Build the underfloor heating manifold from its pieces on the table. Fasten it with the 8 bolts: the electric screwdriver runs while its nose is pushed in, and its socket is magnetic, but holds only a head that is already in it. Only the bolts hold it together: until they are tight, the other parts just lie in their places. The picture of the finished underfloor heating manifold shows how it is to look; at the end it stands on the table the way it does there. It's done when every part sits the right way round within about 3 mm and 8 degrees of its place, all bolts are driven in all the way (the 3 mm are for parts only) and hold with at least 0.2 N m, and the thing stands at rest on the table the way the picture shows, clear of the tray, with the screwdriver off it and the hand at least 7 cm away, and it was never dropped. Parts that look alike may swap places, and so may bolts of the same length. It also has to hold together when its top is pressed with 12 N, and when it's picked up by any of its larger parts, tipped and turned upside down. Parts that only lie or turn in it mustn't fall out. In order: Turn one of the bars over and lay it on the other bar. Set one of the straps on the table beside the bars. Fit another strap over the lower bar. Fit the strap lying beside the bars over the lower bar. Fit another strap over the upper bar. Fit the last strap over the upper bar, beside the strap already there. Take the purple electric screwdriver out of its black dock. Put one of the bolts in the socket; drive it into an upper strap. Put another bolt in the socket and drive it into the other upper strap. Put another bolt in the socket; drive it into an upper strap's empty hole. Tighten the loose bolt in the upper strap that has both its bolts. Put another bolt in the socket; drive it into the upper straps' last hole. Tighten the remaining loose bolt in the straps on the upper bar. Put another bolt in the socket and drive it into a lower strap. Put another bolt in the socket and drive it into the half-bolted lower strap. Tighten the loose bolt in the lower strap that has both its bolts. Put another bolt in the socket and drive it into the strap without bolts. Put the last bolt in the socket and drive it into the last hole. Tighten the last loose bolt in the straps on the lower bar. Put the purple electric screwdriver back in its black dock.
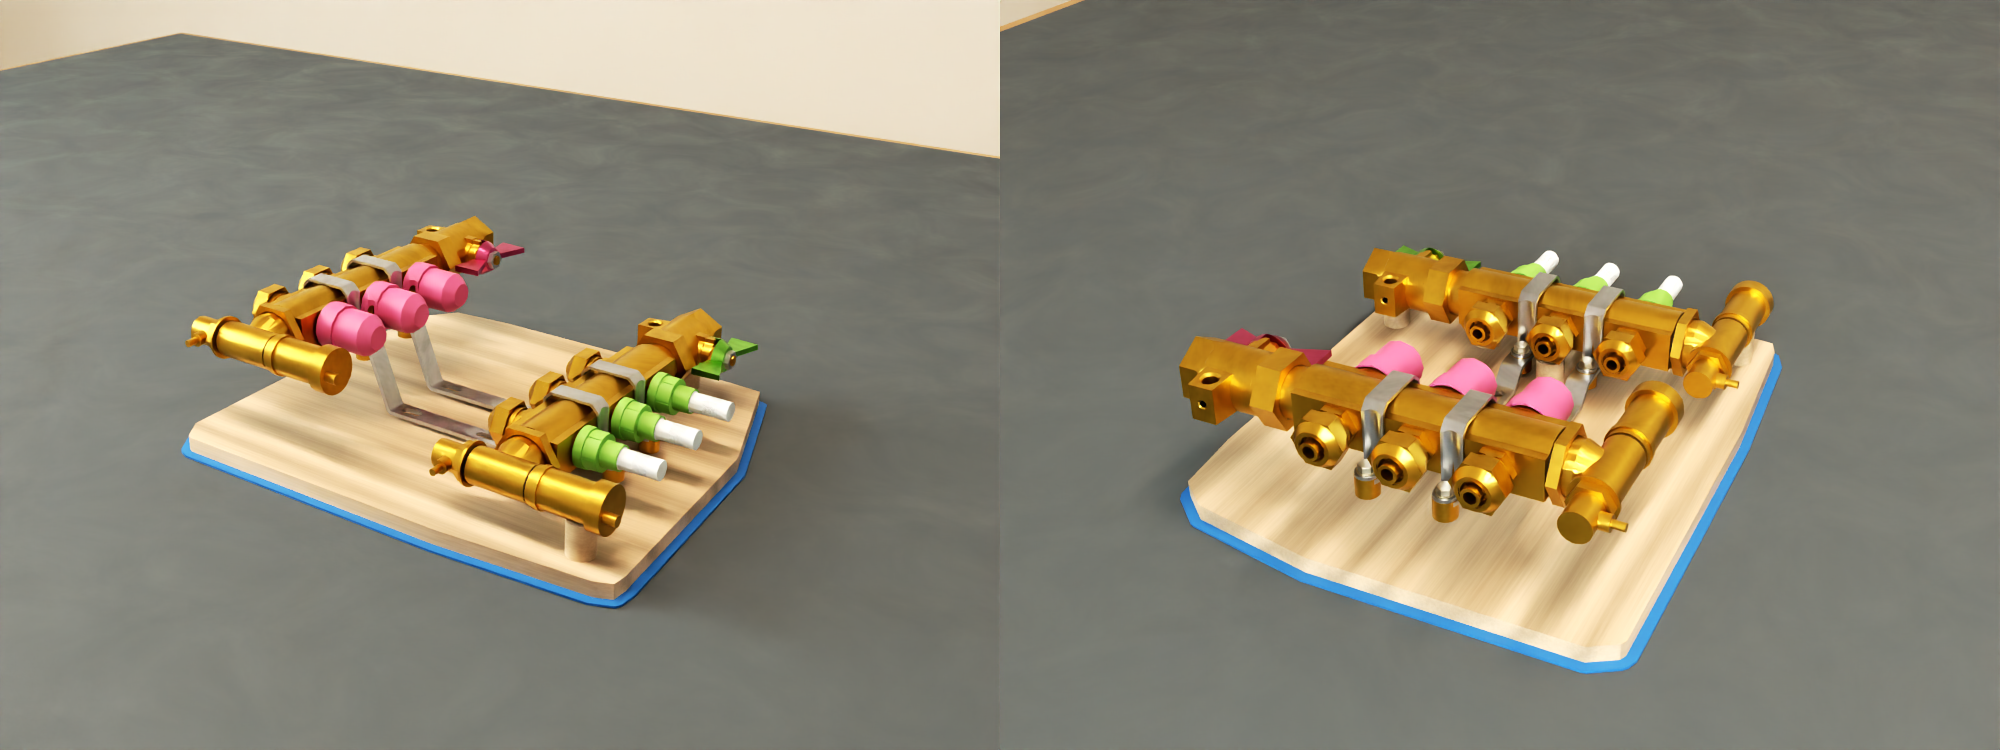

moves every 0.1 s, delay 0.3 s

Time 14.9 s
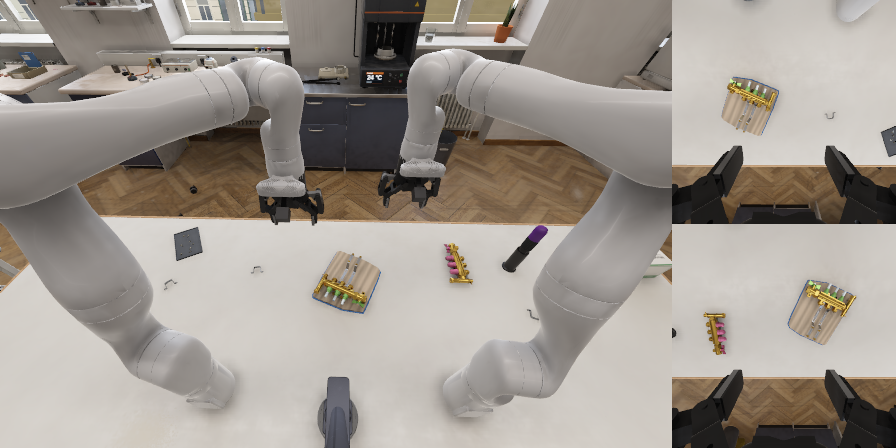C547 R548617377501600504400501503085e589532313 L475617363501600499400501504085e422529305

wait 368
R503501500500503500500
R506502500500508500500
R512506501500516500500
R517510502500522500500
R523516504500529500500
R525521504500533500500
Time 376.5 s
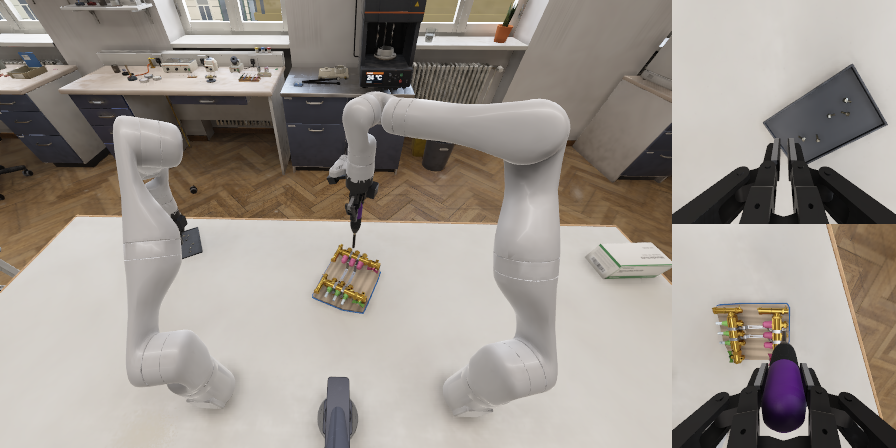C547 R514641395503600497544501590035e575547345 L353689405488598487521515597008e407565370

L501499500492534497500
L502499500492534496500
L502500499492534496500
L503500498492534496500
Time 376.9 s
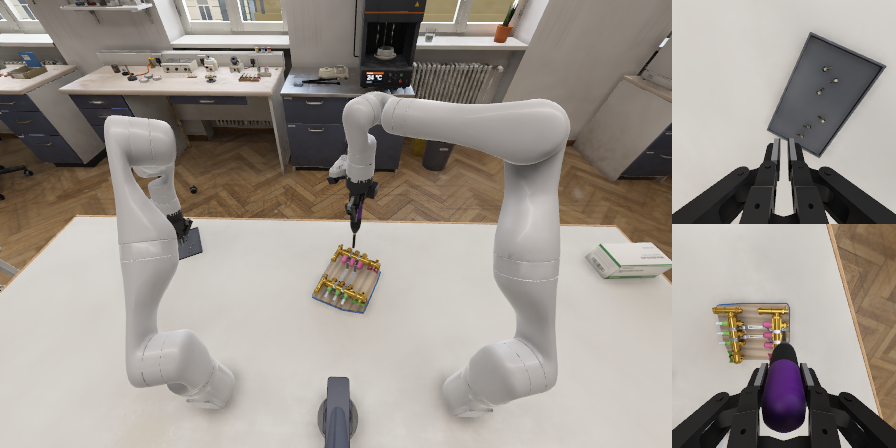C547 R514641395503600497544501590035e575547345 L353688405484598484568522570008e405564368

L503500499491534495500
L502501499491533495500
L502503500491532495500
L502503499491532495500
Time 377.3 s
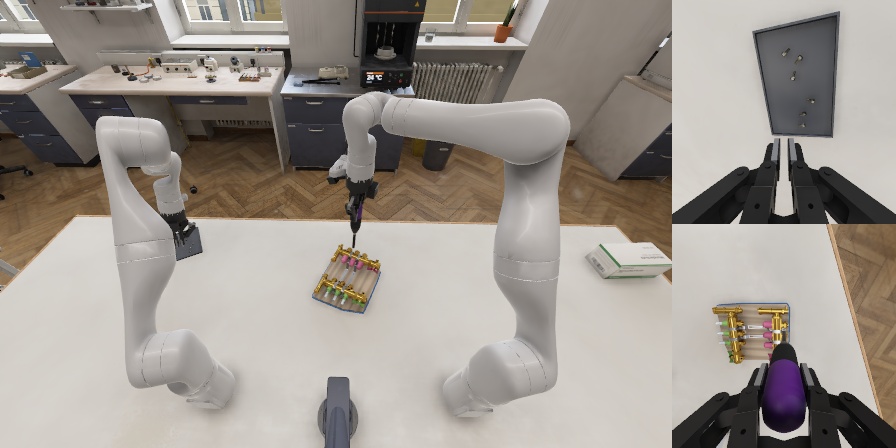C547 R514641395503600497544501590035e575547345 L354688404481596482594523525008e403563367

L501504499490531494500
L502506499490530494500
L503509500491528495500
L501509499493523496500
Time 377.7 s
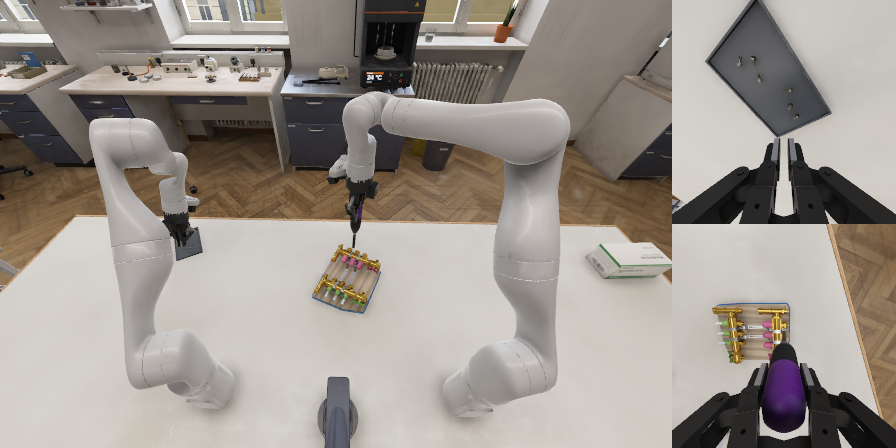C547 R514641395503600497544501590035e575547345 L354689404478595479595516474008e400564367

L501509500495516496500
L500506500497509498500
L500503500499504499500
L501501500
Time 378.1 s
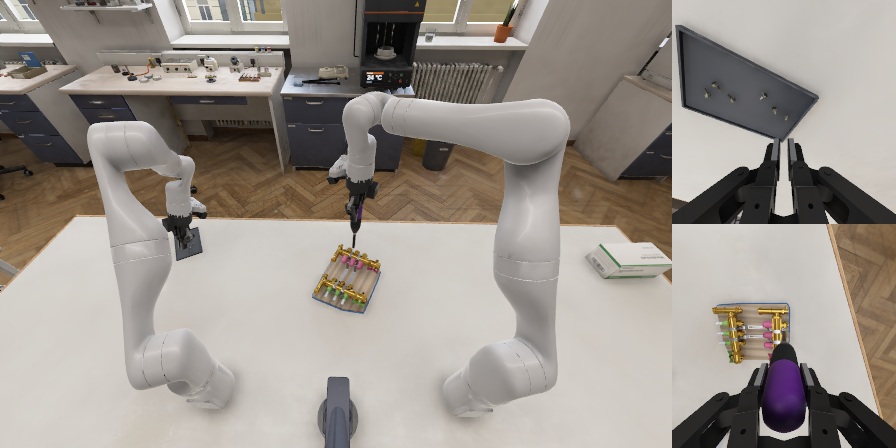C547 R514641395503600497544501590035e575547345 L355692404476594476577503436008e397566368

hold
hold
hold
hold
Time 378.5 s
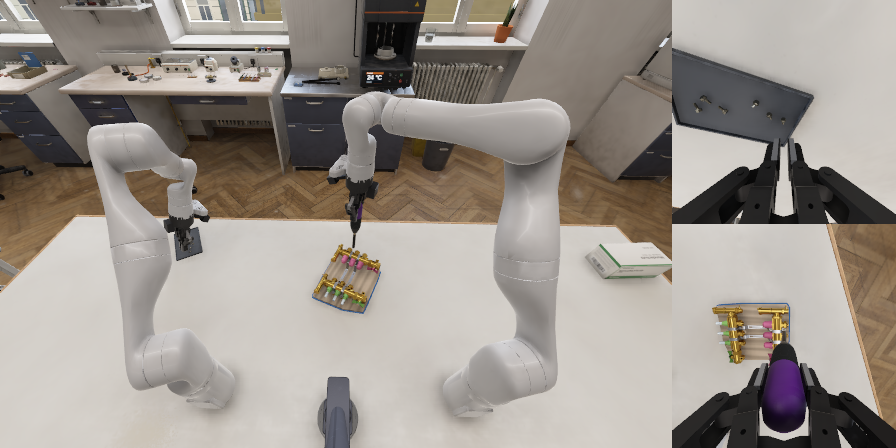C547 R514641395503600497544501590035e575547345 L355694404476594475571500430008e396567369

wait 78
L500501500
L500504500501501499500
L500507500502502498500
L499508500
L499509501502501499500
L500510500502501498500
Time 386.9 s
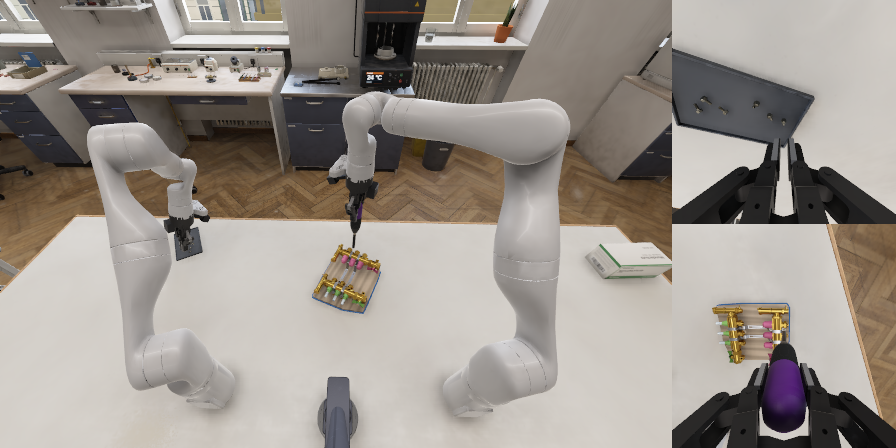C547 R514641395503600497544501590035e575547345 L355694404476594476571500430008e396567369

L500509499
L500506500
L500504500500501500500
L500502499
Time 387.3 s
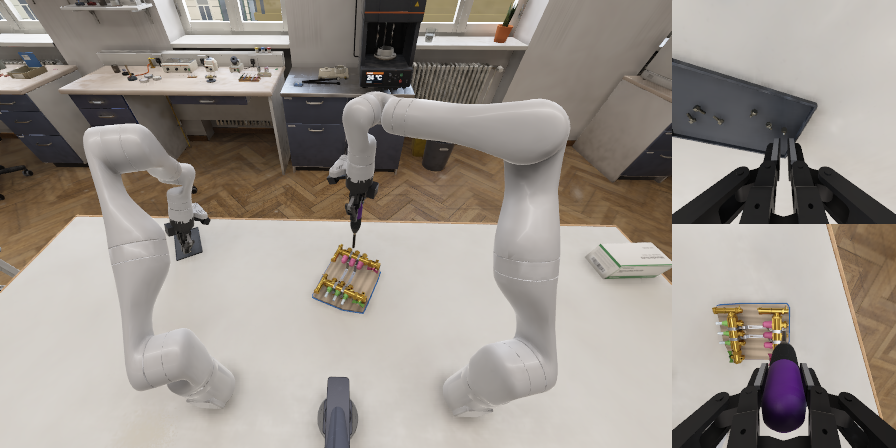C547 R514641395503600497544501590035e575547345 L355698404478595479570500428008e394568369

L500501500
hold
L500501500500500500492
hold
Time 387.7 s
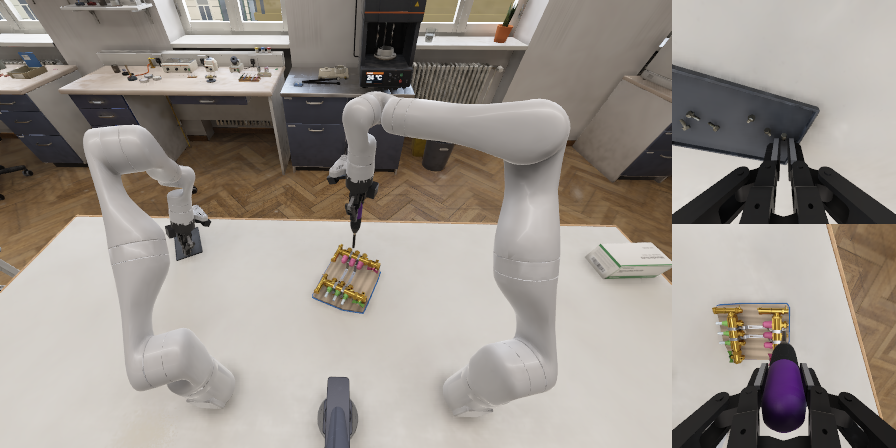C547 R514641395503600497544501590035e575547345 L355700404478595479569500428008e393568369

hold
hold
hold
hold
hold
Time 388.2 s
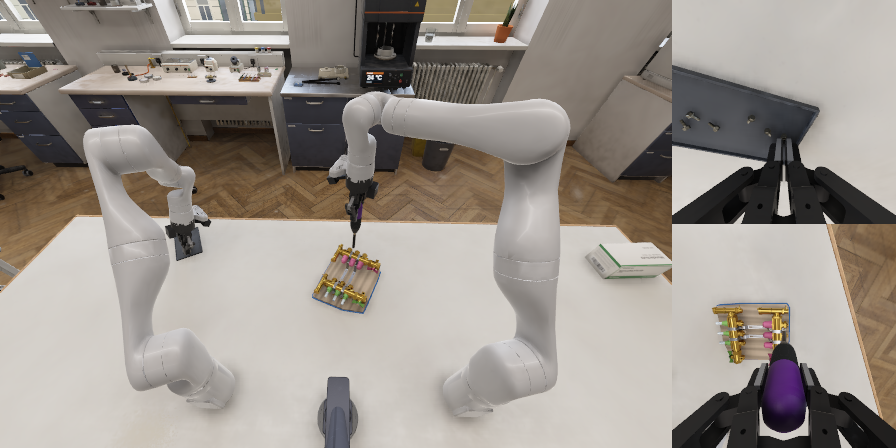C547 R514641395503600497544501590035e575547345 L355700404478595479569500428002e393569369

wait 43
R498496499 L500499499
R496492497 L501496499
R488487492 L504490499501500499500
R480483488500501500500 L509484498501501497500
R471480484 L517480495501503493500
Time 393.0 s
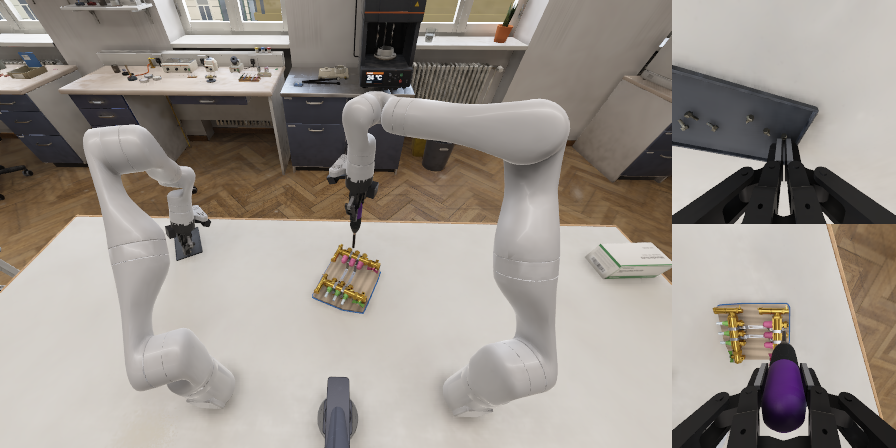C547 R514641395503600497545501590035e575547345 L355700404478595479569500428002e393568369

R465479481500501500500 L525479492501505489500
R460482477500501500500 L535480490502506486500
R458486475 L542485486502507483500
R459490474500501500500 L547488485504508482500
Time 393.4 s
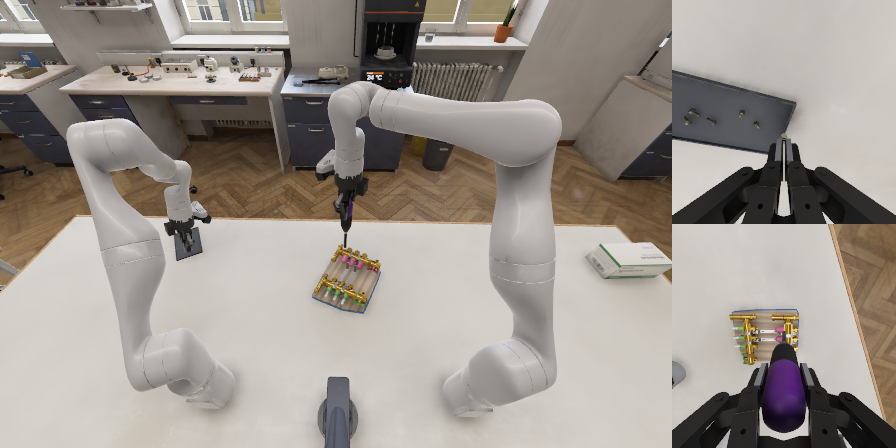C547 R504633389503600497546501589035e570547343 L360693402484597481567496425002e393563365

R460492474500502500500 L548490484504508481500e487485474
R462494476 L549491485505508481500
R466497479 L549492486505508481500
R474498485 L550493486506508481500
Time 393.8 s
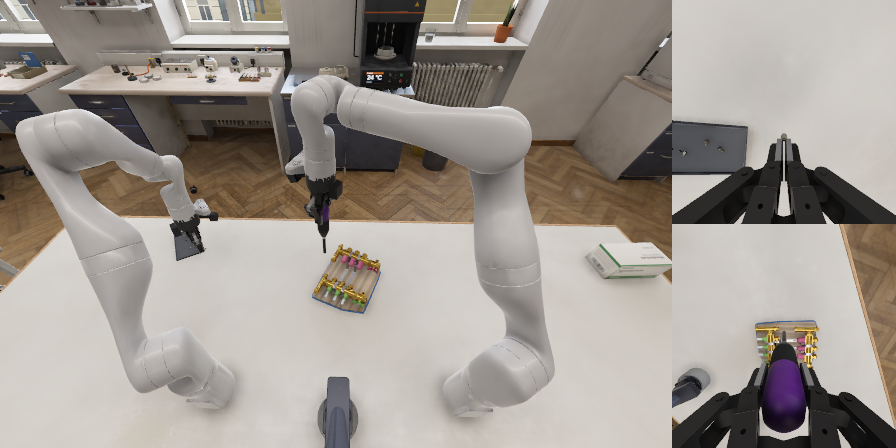C547 R487628379503600497547501588035e559548341 L379687396506599486555485418002e388555353

R483499490500501500500 L550494486506508481500
R491500496 L550495484507507482500
L550495484507507482500
L550495483508507482500
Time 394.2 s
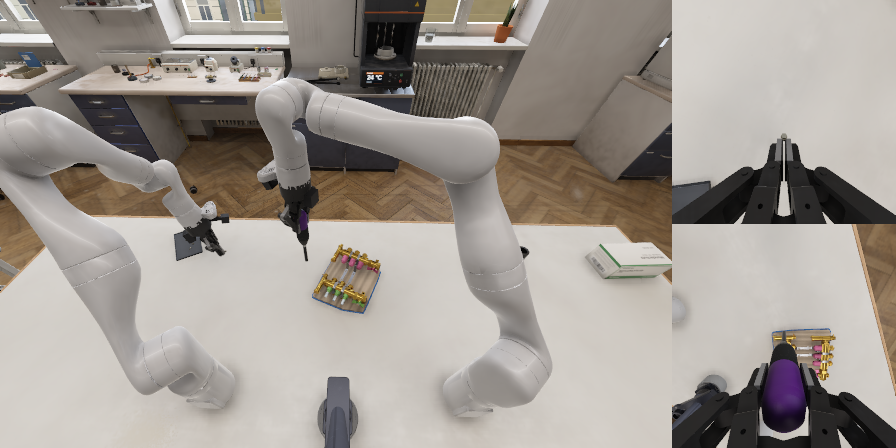C547 R474627371503600497548501588035e548551339 L400684390530595491540479411002e382551344

L549495484508506482500
L549496485509506483500
L550498486509506483500
L550499486509505484500
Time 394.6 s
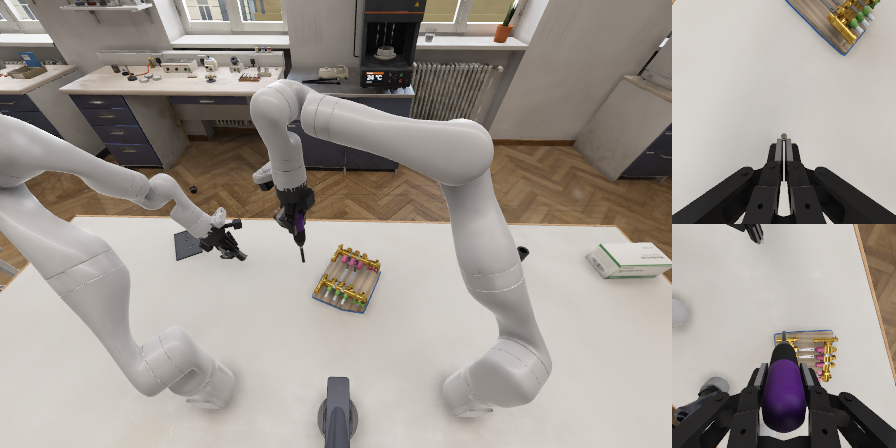C547 R472627370503600497549501587035e546551339 L422682383552585496525481405002e373551338

L549499486509504485500
L549500487509504486500
L551500488508504486500
L547500490507503488500
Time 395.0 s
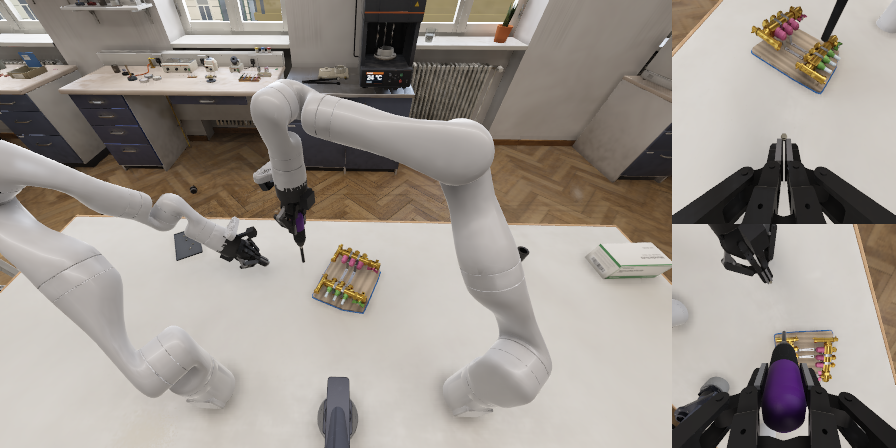C547 R472627370503600497549501587035e546551339 L443681377570571501513489401002e360559337

L541500492506501491500
L530501495504501494500
L520501497502501497500
L511501499501500498500
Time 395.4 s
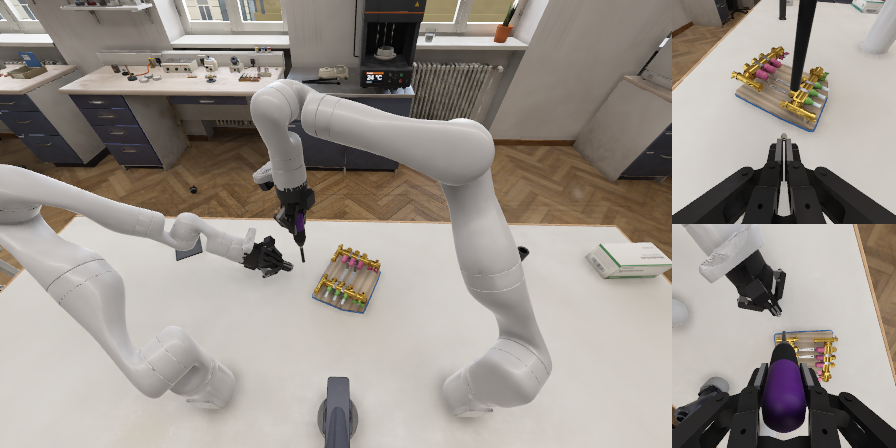C547 R472627370503600497549501587035e546551339 L463681372582558504506498400002e347577344

hold
hold
hold
hold
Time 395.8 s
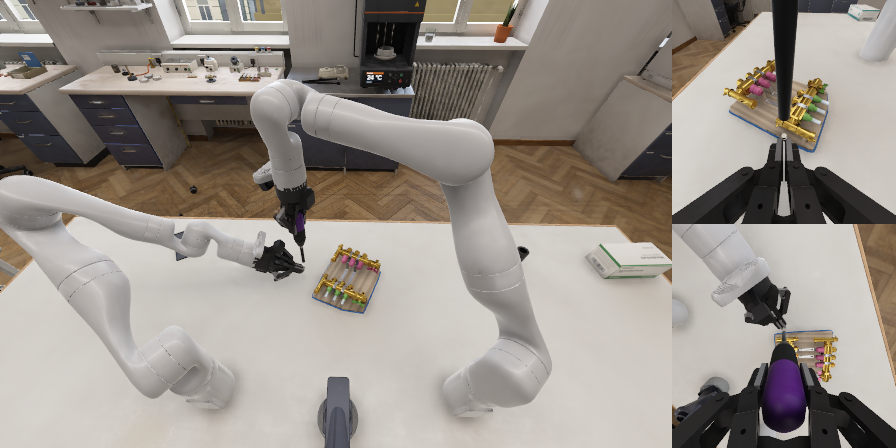C547 R472627370503600497549501587035e546551339 L471681371584554505505501400002e344588350

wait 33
R500500500
R500502500
R500506500500501500500
R500510500500503500500
R500512500
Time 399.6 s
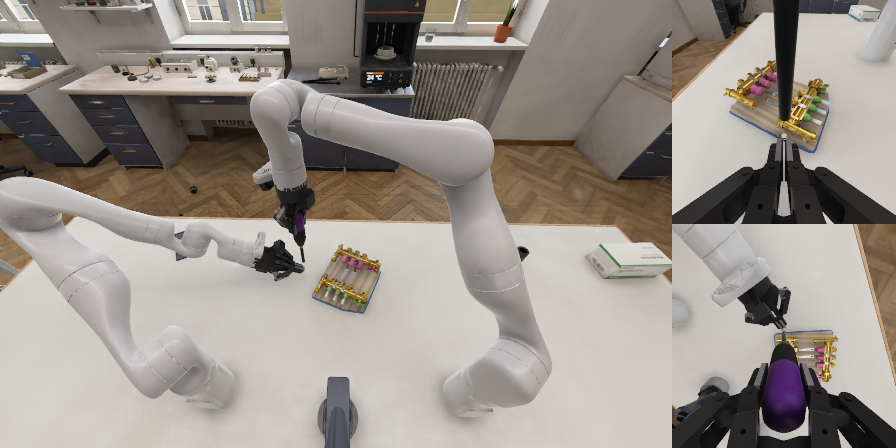C547 R472627370503600497549501587035e546551339 L471681371584554505505501400002e344589350

R500511501500502501500
R500509501e503502505
R500506501
R500503499
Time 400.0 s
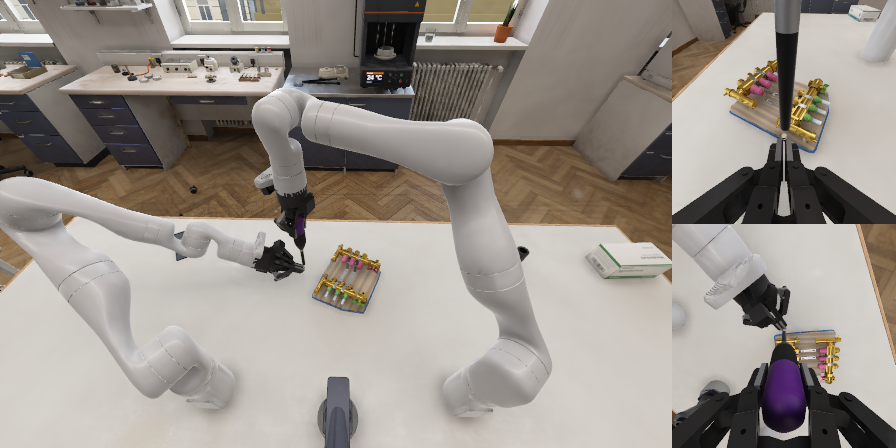C547 R472631370503600497551501586035e546552339 L471681371584554505505501400002e344589350

R500501499
R500500500
R500500499
hold
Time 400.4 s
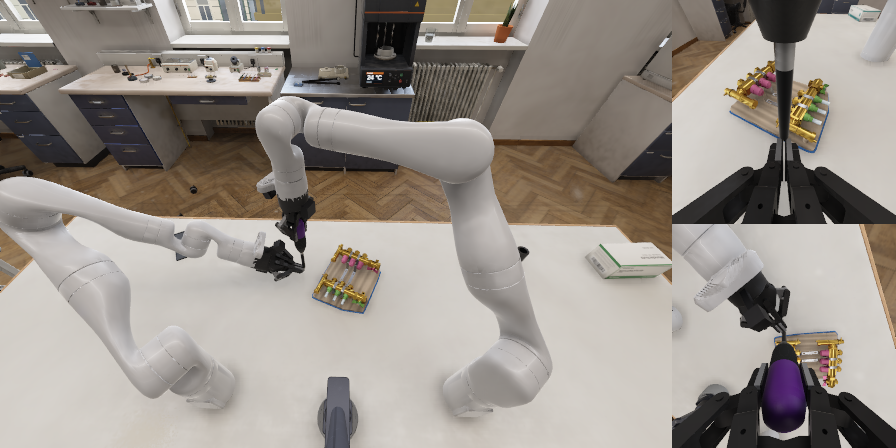C547 R472635370503600497552502586035e547552341 L471681371584554505505501400002e344589350

R500499500
R500498501
hold
R499499501
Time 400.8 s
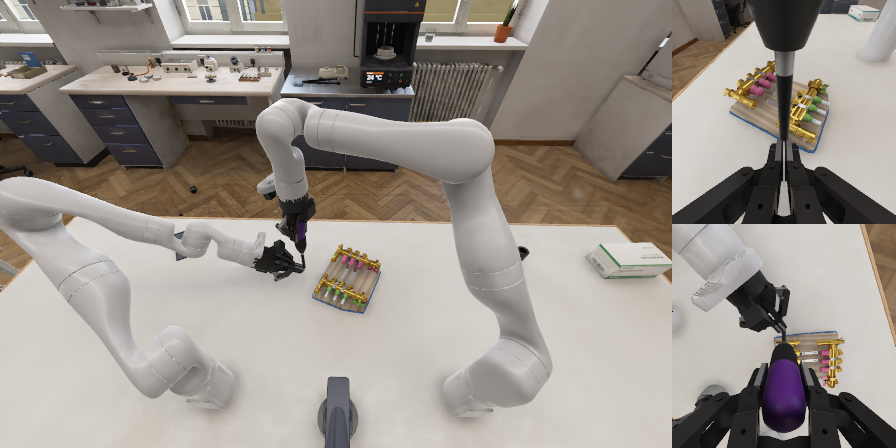C547 R472635370503600497552501586035e547552341 L471681371584554505505501400002e344589350

R498499500 L500500500
hold
hold
R500499500
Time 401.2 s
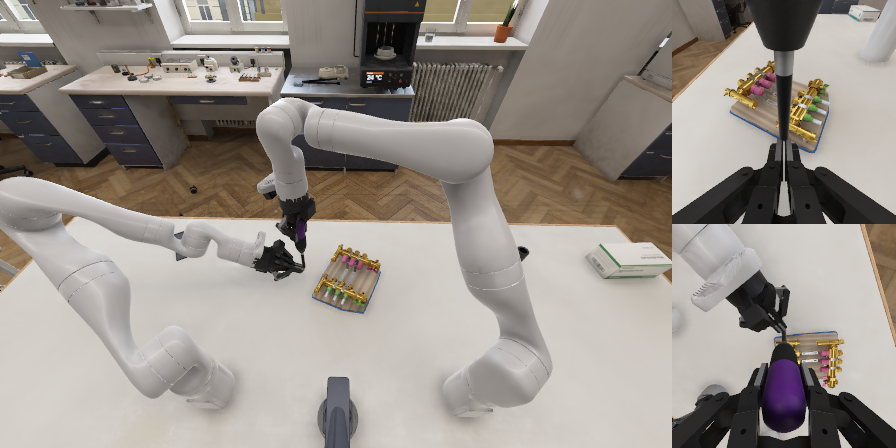C547 R472635371503600496552502586035e547552341 L471681371584554505505501400002e344589349

hold
hold
hold
hold
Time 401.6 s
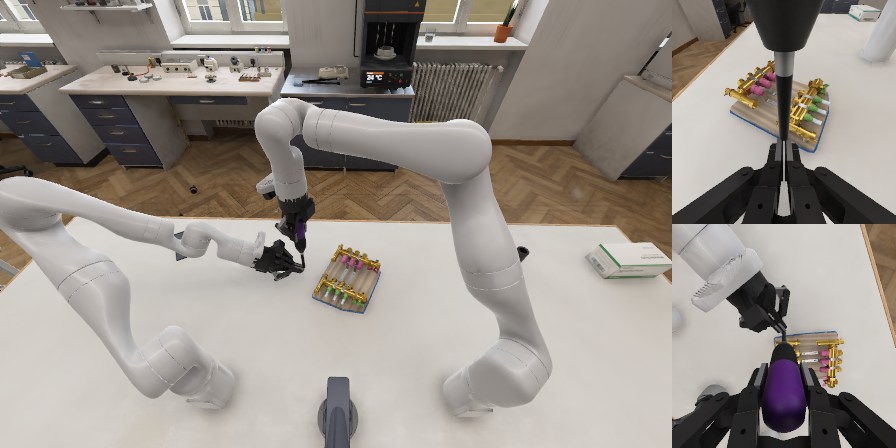C547 R472635370503600497552501586035e547552341 L471681371584554505505501400002e344589349

R500500500
hold
hold
R500499500
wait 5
L500500500500500500514
hold
hold
L497501501
R500497500 L493501501500500500489
R501495500 L485501501500499501500
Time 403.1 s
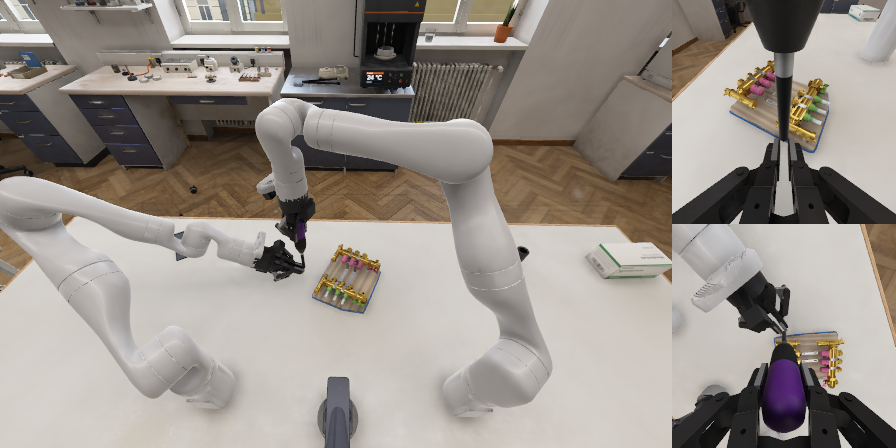C547 R472636370503600496552502586035e547552341 L471681371584554505505501400020e344589350

R502492501 L477500501499499502500e499483483
R508489504 L468500504497498503500
R517487508500499500500 L462500507495497505500
R528490513500498500500 L456500509493496508500
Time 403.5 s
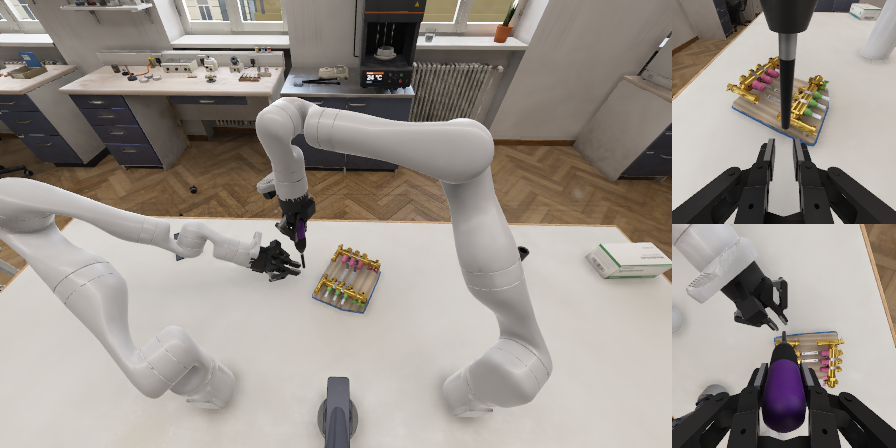C547 R472635370502600496552502586035e547552341 L466682371584554506506501400014e343588347

R536496516500498500500 L452500511492495510500
R542504518500498499500 L450500514491494511500e529459487
R544508518500497500500 L451501515491493511500
R544513518500497500500 L452501515491492512500
